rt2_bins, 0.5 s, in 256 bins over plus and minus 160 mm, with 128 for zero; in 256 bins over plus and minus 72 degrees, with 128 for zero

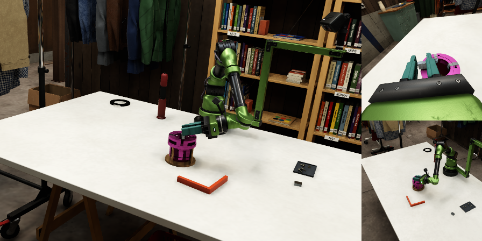R 457 71 145, 40 -87 -28, -91 -42 0, 25. Camera 1676 620 633, -86 -40 -32, -45 89 9

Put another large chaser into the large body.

0 128 128 125 128 128 128 252
